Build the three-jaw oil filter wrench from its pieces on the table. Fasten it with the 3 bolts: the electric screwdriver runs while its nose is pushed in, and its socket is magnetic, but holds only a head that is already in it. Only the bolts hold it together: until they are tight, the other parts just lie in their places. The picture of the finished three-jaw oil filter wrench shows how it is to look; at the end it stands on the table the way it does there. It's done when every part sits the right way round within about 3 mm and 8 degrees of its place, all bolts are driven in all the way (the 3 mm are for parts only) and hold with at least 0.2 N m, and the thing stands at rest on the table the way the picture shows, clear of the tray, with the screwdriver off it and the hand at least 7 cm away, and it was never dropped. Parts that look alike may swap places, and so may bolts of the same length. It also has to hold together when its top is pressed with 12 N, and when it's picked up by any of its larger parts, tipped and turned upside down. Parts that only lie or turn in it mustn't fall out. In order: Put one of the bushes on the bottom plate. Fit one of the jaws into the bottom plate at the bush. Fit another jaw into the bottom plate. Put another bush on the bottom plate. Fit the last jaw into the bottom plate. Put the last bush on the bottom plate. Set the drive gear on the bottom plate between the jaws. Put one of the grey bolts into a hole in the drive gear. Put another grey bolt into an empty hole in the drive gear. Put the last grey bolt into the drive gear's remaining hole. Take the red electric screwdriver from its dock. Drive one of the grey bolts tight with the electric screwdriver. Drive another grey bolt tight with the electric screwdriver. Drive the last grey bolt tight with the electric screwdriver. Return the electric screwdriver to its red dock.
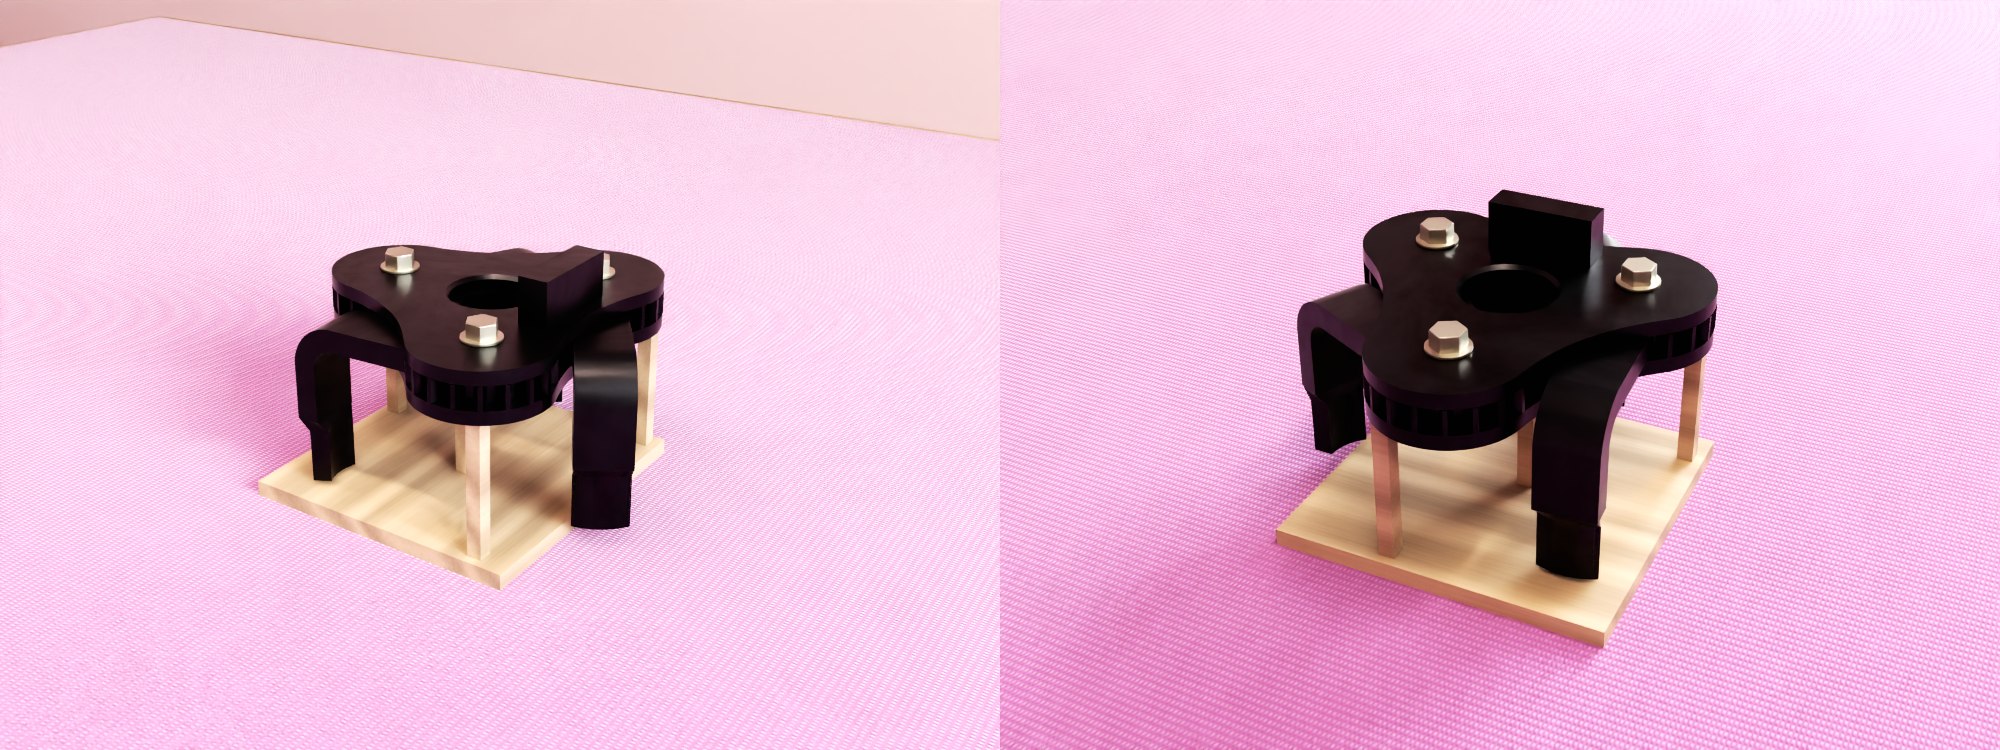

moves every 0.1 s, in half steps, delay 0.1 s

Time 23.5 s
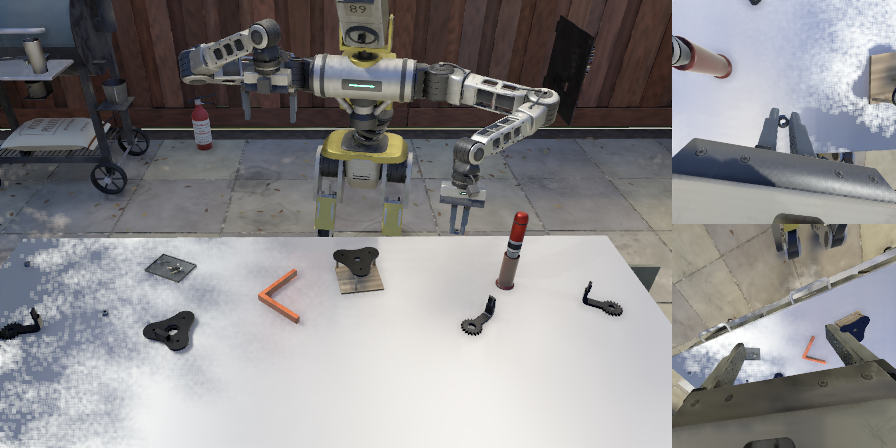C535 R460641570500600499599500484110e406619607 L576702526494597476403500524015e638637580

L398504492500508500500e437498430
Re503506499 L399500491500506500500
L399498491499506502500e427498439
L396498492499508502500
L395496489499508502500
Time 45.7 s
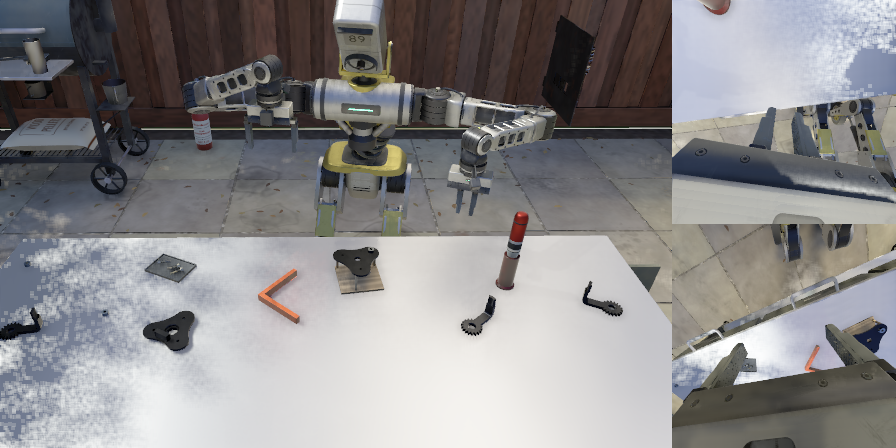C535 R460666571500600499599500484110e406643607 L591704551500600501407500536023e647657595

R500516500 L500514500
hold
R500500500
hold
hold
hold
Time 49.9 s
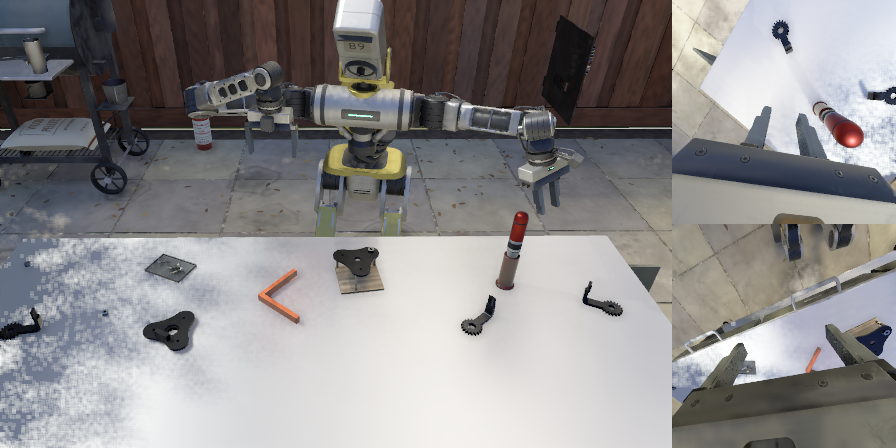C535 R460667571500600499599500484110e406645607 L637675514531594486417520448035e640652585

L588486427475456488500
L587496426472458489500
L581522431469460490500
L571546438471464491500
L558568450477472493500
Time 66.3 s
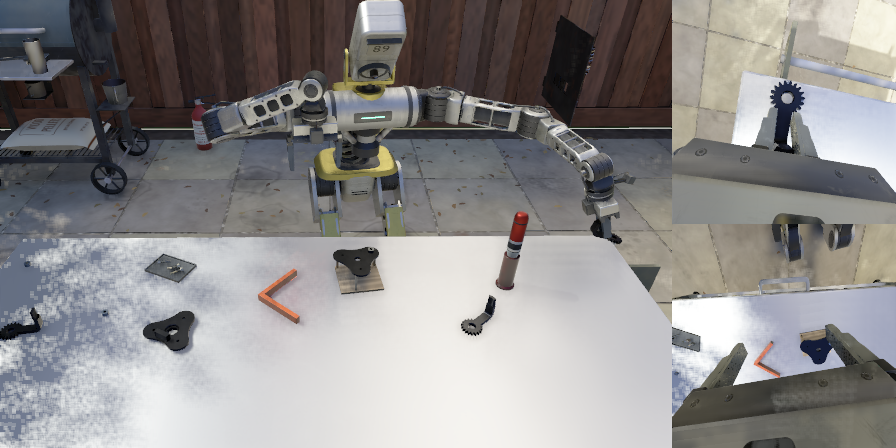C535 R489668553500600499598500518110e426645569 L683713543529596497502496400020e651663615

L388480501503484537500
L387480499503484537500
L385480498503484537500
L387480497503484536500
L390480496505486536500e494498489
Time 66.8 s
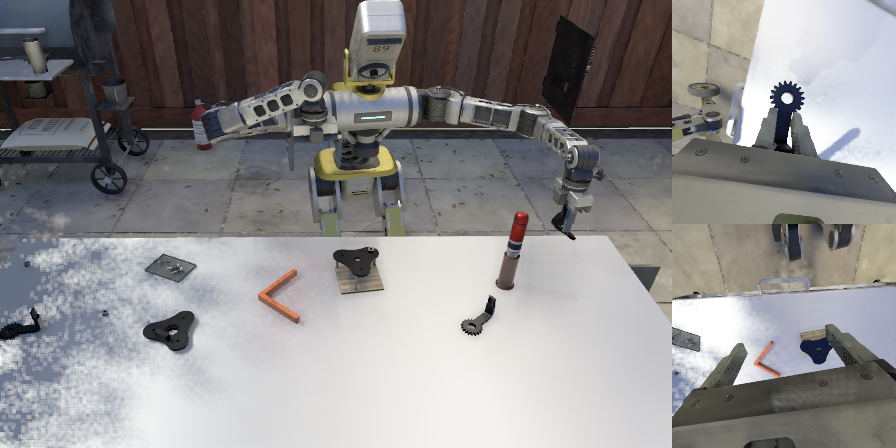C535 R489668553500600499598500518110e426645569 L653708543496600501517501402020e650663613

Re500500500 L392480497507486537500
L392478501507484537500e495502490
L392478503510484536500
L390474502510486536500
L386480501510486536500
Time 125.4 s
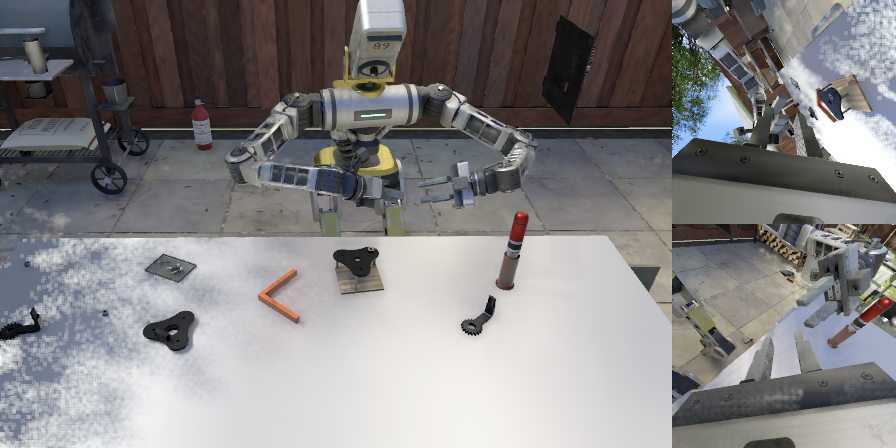C535 R542680539580545541560451436053e441668559 L557680541404527511512571431030e640677600

R487446499500500500540 L528526560494502498500
R487440499500500500530 L533534575493502497500
R486440499 L537540581493502497500
R486442499 L540540584493502497500
R487440499 L542538585493504497500
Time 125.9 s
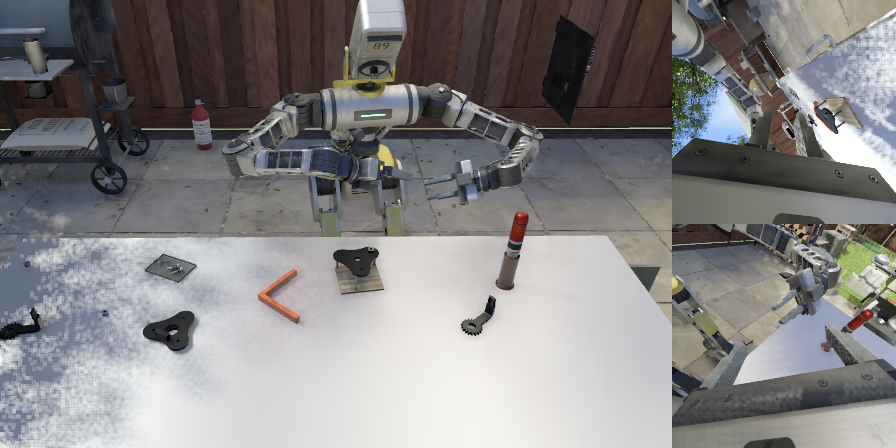C535 R539665539580545541560451436110e440661558 L566688559405530510513566426030e651678621

R487440499 L542540585493504495500
R487442501e500468500 L543542583493504495500
R487440501 L545544582491504495500
R486440499 L545548582491504495500
R486442499 L546554576490504492500
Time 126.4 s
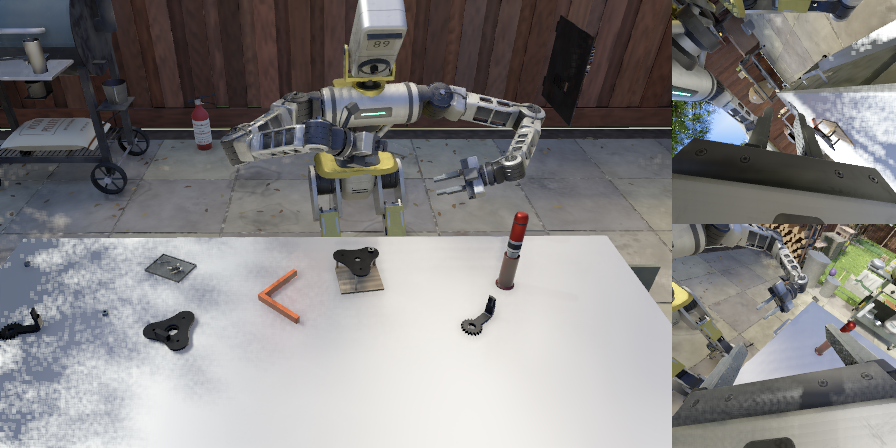C535 R535649539580545540560451436110e440653558 L578700583407535510514560421030e657667645

R485440501 L548560570487506489500
R487440501 L551568561487506484500
R487440501 L555576551486508482500
R487442501 L558582540483510478500
R487442499 L557584531482510474500
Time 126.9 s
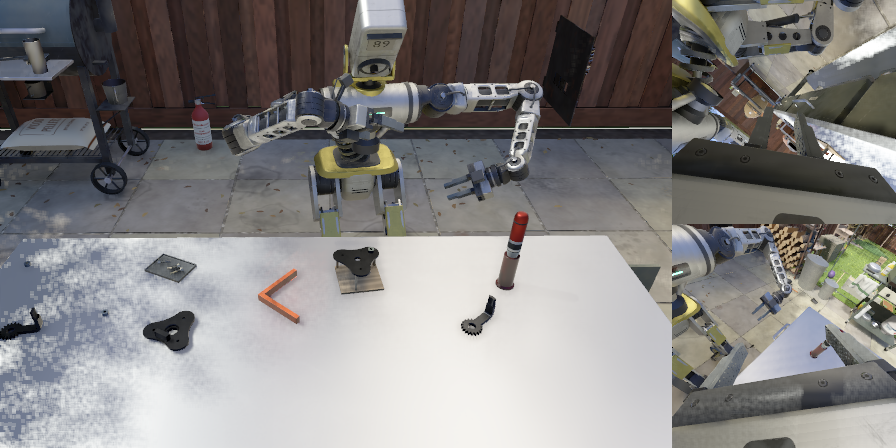C535 R531632539580545540560452436110e443646558 L592718600413548509516547413030e656657656

R490442498e516462504 L557588524483510472500
R490444498 L556592522483510472500
R493456502 L554592521483512472500
R495468502 L551590522483512472500
L551590522486512471500
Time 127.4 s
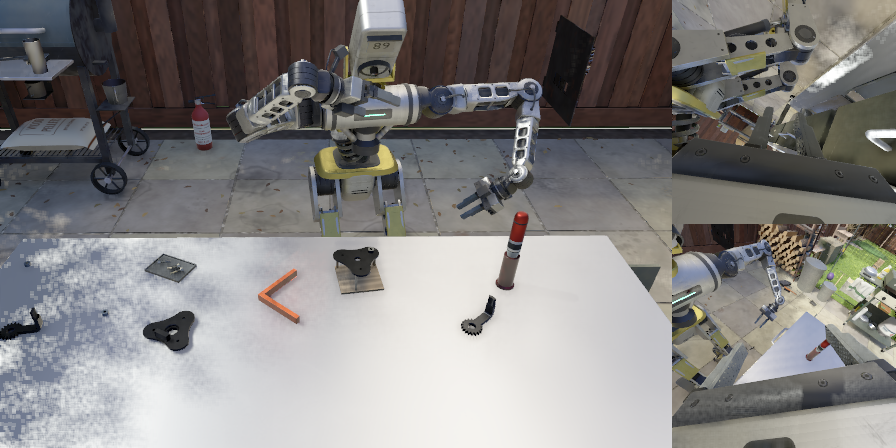C535 R528618539580545541560452436110e446638559 L607743606429570508516527405030e656659656

R500496500 L551588524486514471500
L549588528485514473500
L546588531487514473500
L543590534489514472500
L540592535489514474500
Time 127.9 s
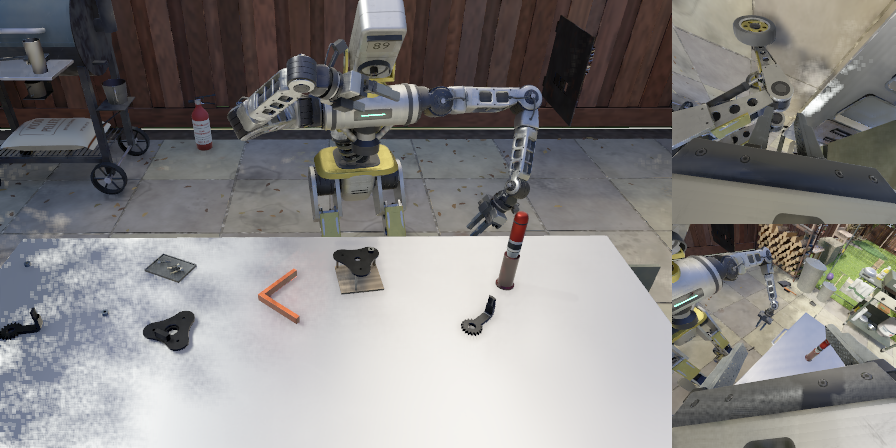C535 R528617539580545540560452436110e447637559 L620768614450586505508511401030e656665654

L534594535490516475500
L526594534492516476500
L522594532492514476500
L520594536492514477500
L520592538493514478500e486556482
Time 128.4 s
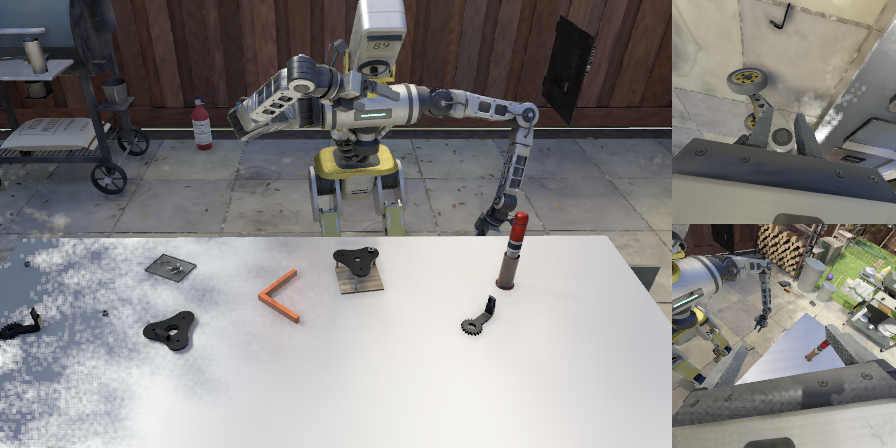C535 R528617539580545540560452436110e447637559 L628794623471596504495502400030e654679651

L520590538494516476500
L520590536494516476500
L520590542495514479500
L520582536497514480500
L518572531498512482500
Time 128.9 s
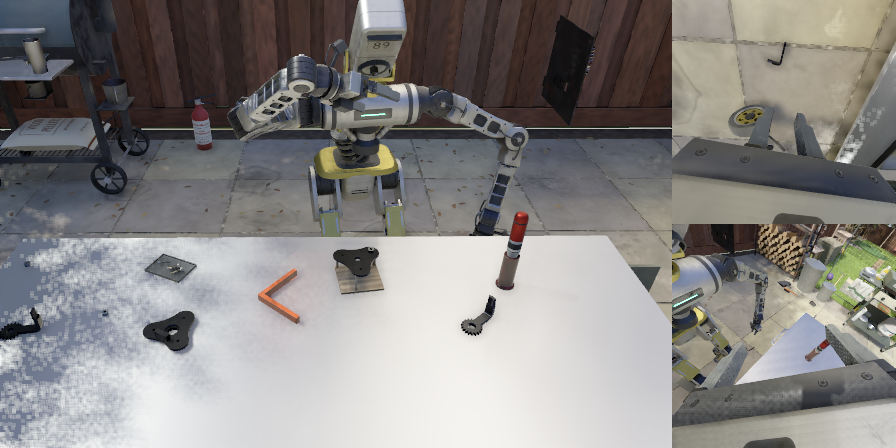C535 R528617539580545540560452436110e447637559 L633819634491600501481500402030e647697650

L513550522499508487500
L508530514499506491500
L505514504
hold
hold
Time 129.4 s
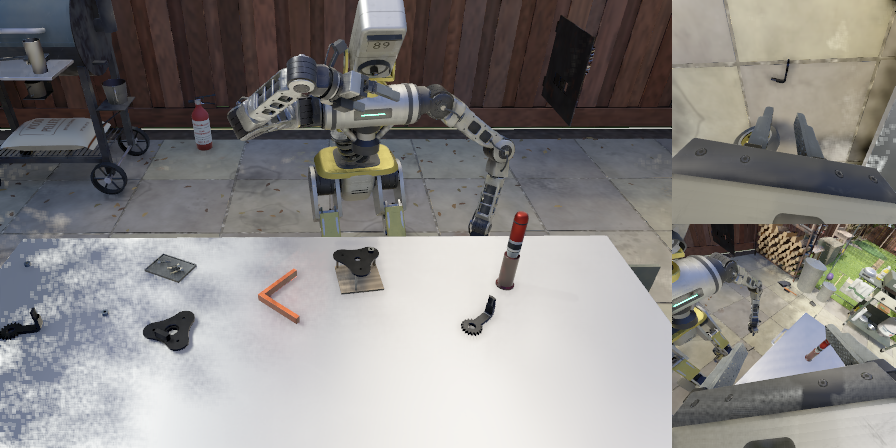C535 R528617539580545540560452436110e447637559 L636829638500600501475501403030e642704652

hold
hold
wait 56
Re495484509
Re489472517
Re488468519
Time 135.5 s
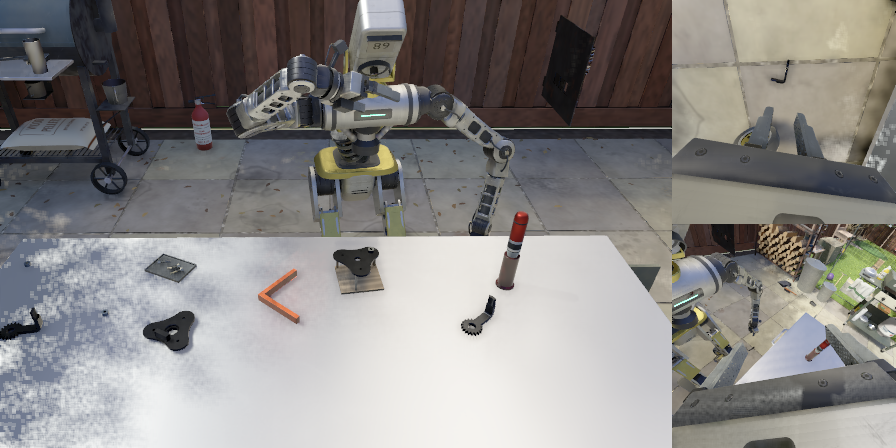C535 R528617539580545541560452436110e445634561 L636829638500600501475501403030e642704652

Re489470517
Re492470516
Re493470517
Re495470517
Re497470518
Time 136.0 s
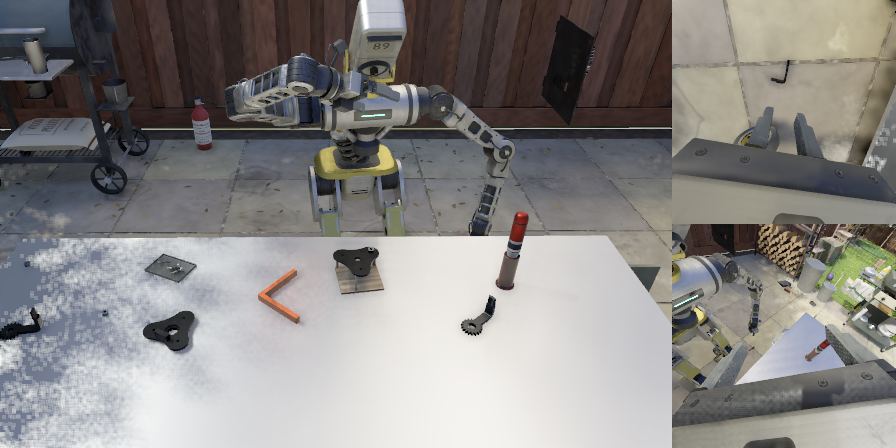C535 R528617539580545541560452436110e443626566 L636829638500600501475501403030e642704652

hold
hold
R501500498e501494503
hold
hold
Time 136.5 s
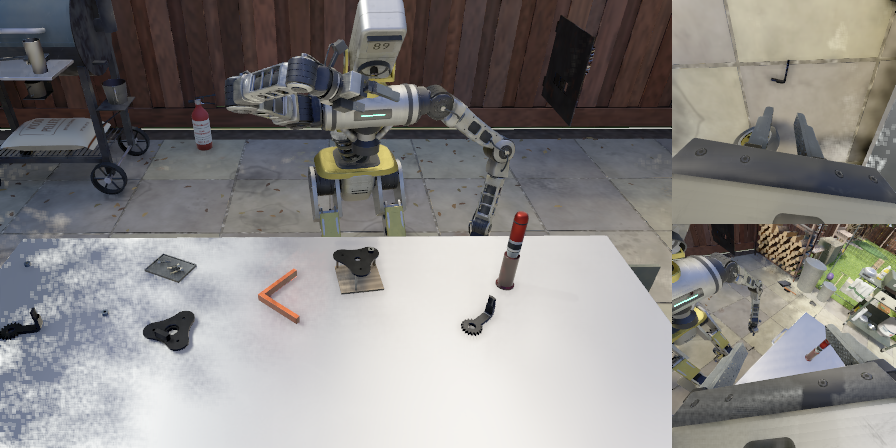C535 R528617539580545541560451436110e443623567 L636829638500600501475501403030e642704652

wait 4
R500504500 L499502502
R500510500 L499510502
R498518499e500518500 L500518500e501518498
R500526500e504530501 L501526498e506528500
R500534500e504538501 L500534500e506534502
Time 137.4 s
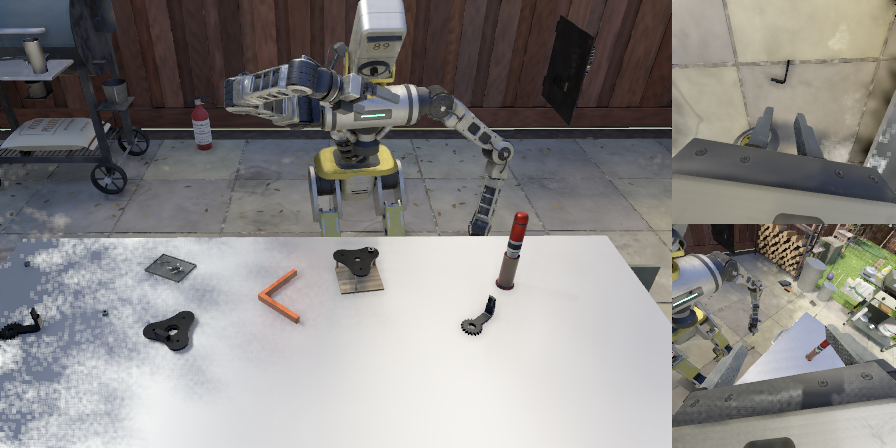C535 R528620539580545540560452436110e443627567 L636832638500600501475501403030e642708652

R500540500e500542500 L502542501e502540501
R500548500e500548500 L499548502e500548500
R500556500e500556500 L500554500e500554500
R500560500e502562501 L500560500e502562501
R500566500e504568501 L500566500e506568502
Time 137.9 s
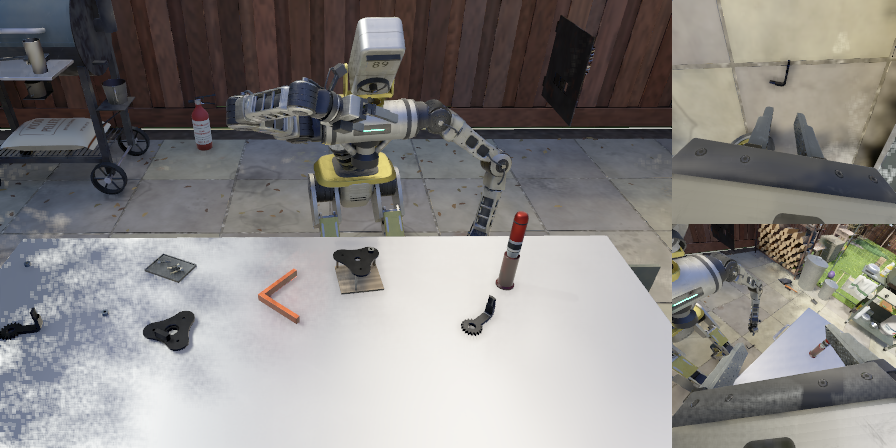C535 R528633539580545541560452436110e442641567 L636846638500600501475501403030e641722651

R500570500e507574505 L500570500e511572504
R499572502e510576508 L500574500e517576505
R500574500e515580512 L500576500e528580506
R498576499e519582516 L501576498e537580510
R498574499e522582519 L501576498e547582512
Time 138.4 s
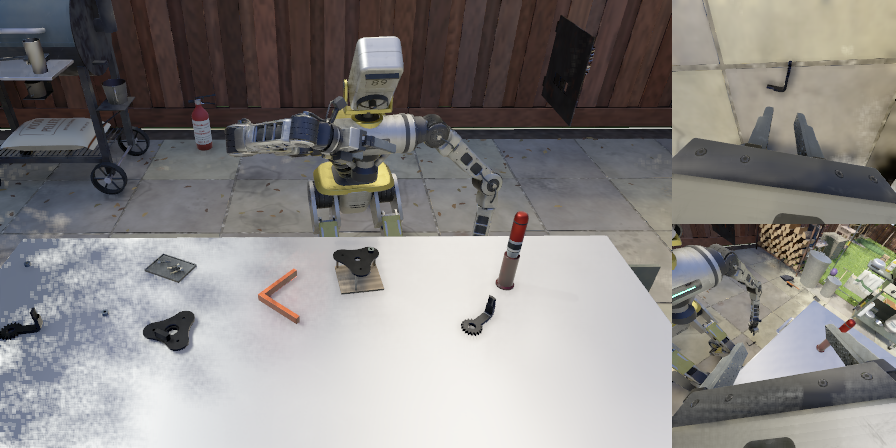C535 R528653539579545541560452436110e440660565 L636865639500600500475500403030e635741650

R499572502e527582524 L500578500e559584514
R499570502e530580527 L501576498e568582518
R499568502e533578530 L503574499e580580520
R499562502e537572532 L503572499e589578524
R500558500e538566534 L501568498e599574526
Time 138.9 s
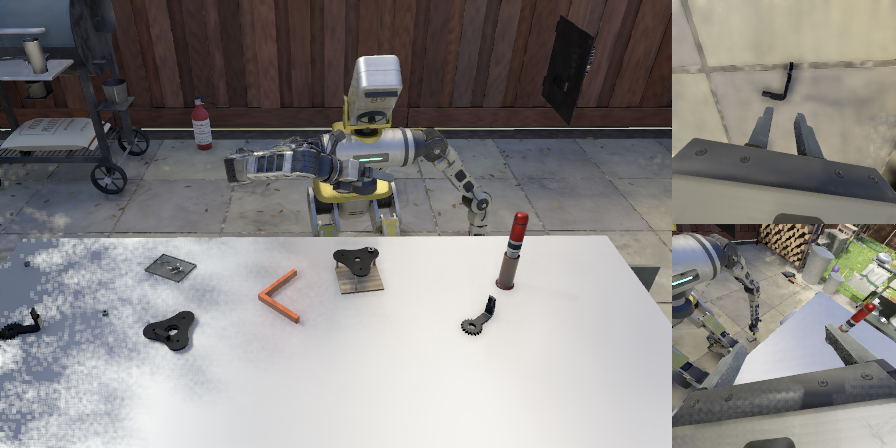C535 R528673539579545541560452436110e438679563 L635883639500600500475500403030e629759648

R497550501e539560537 L503562499e608568527
R497544501e541552538 L501556498e611562528
R499538502e541544538 L501550498e611556528
R500530500e541536538 L503542499e611548528
R500520500e539528537 L503532499e605538528
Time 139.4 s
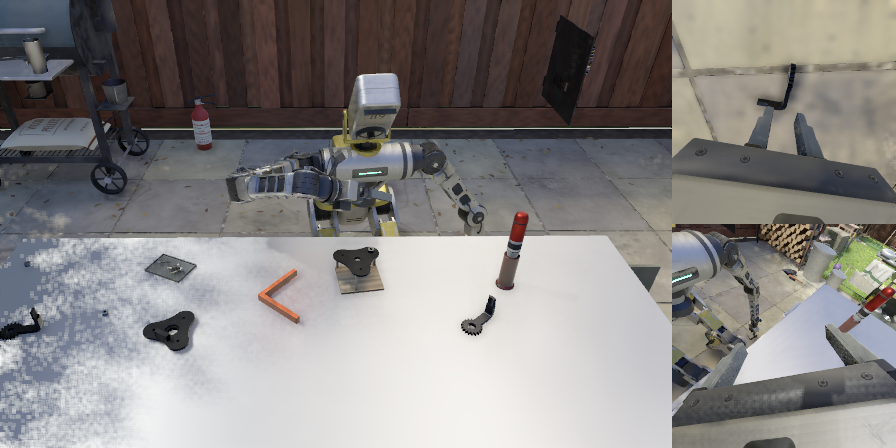C535 R528685539579545541560452436110e438691563 L635896639500600500475500403030e630770649

R499510502e538520534 L501520498e598526525
Re535512531 Le586516521
Re530508527 Le571510517
Re524508522 L500504500500500500500e553508512
Re518508515 Le538506508
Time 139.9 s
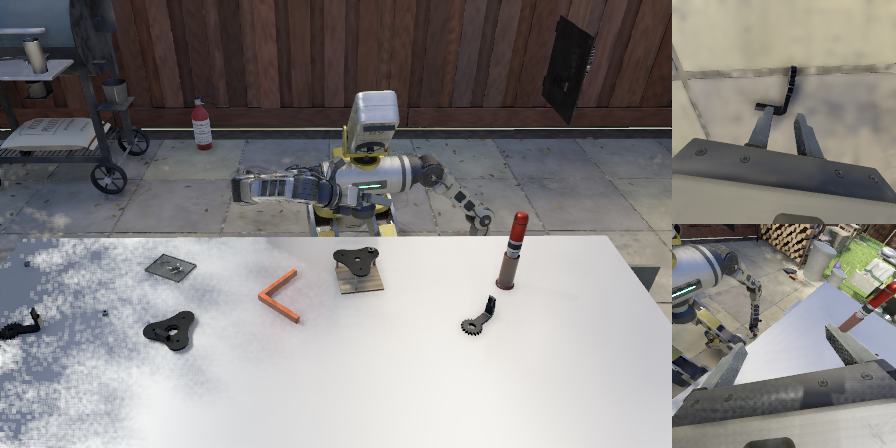C535 R528687539579545541560452436110e442692566 L636899638500600500475501403030e639773651

hold
hold
hold
hold
hold
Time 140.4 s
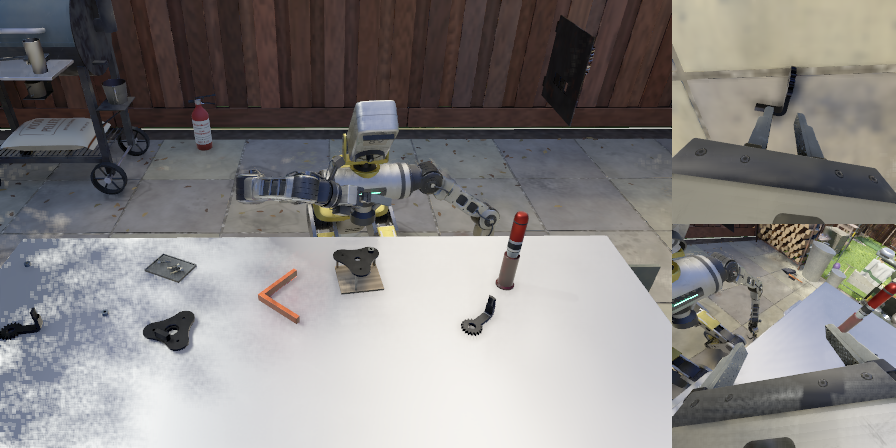C535 R528687539580545541560452436110e443693567 L636899638500600500475500403030e642774652

hold
hold
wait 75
L498508499
L499518497500498500500
L498532495500494500500
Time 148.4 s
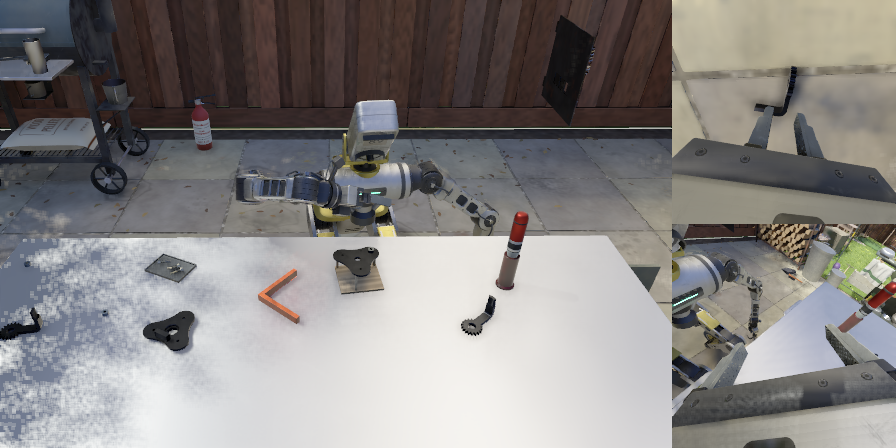C535 R528687539580545541560452436110e443693567 L635901638500600500475500403030e640775651

L498540493501492498500
L498540495
L498536499500498500500
L500534500e476530467
L500530500e474528458
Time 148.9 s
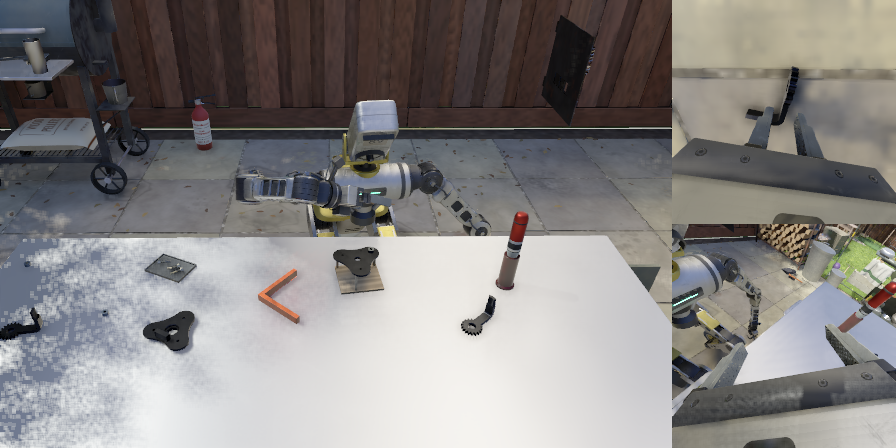C535 R528687539580545540560452436110e443693567 L635911637500600500480501402030e632785643

L500526504
L503520499
L501514496500500500500
L504506495
hold
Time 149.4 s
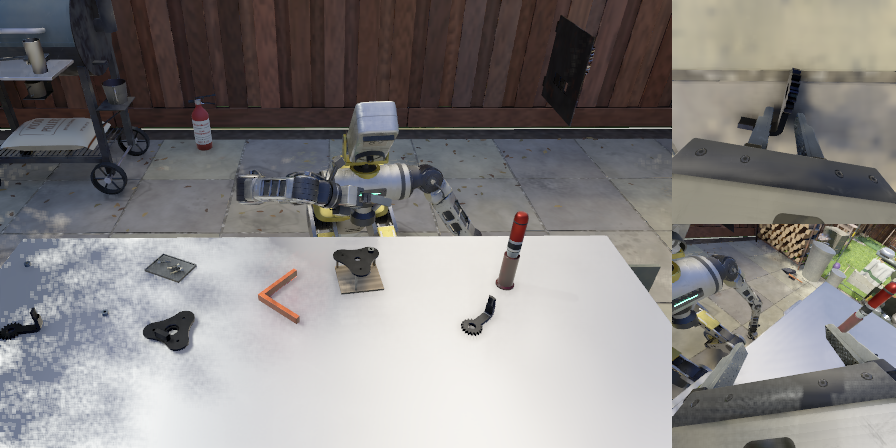C535 R528687539580545540560452436110e443693567 L635916637501600500480500402030e625790633

hold
L499500502500502500470
hold
hold
hold
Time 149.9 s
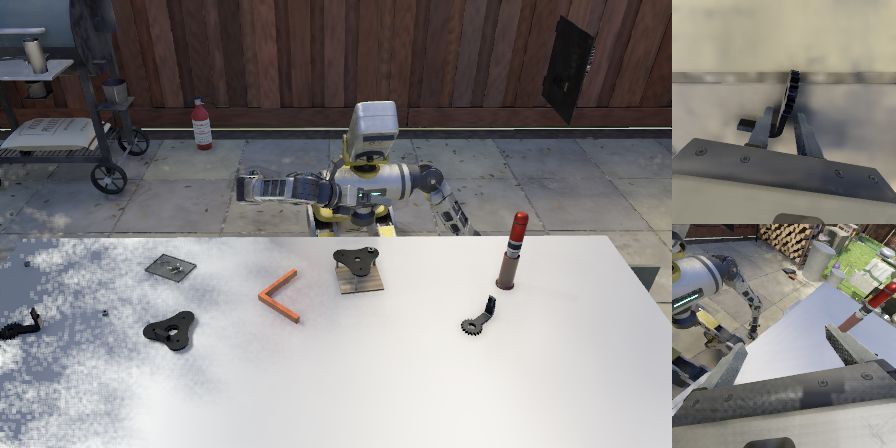C535 R528687539580545540560452436110e443693567 L635916637501600500479500402030e625790633

hold
hold
hold
hold
hold
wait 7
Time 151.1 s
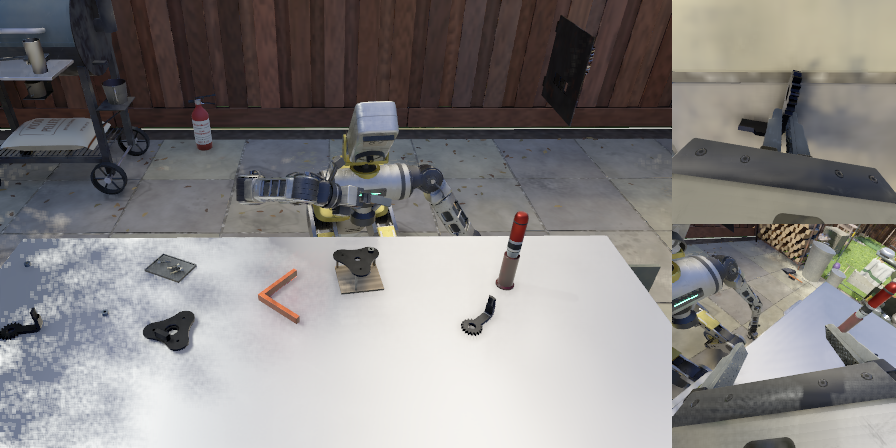C535 R528687539580545540560452436110e443693567 L635916637501600500479500402008e625790633

hold
R500498500
R500494500 L500494500e502494505
R500486500e499482502 L500486500e502484505
R500476500e499474502 L502476501e501476503
R500470500e500468500 L500466500e500468500
R500462500e498460499 L500458500e500460500
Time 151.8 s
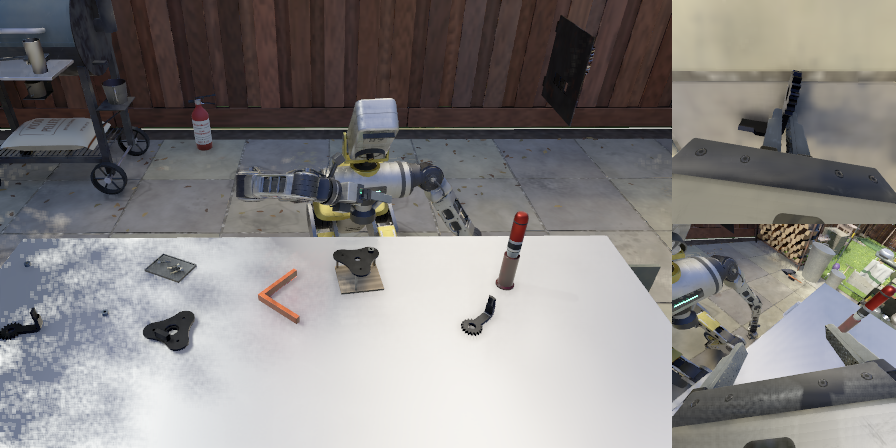C535 R528683539580545540560451436110e443688567 L635912637501600500479500402008e625785634

R500454500e500452500 L500452500e498454499
R500448500e500446500 L500446500e498448499
R500442500e498440499 L500440500e497440501
R500436500e496434499 L500434500e492436503
R500432500e493428495 L500428500e483430504
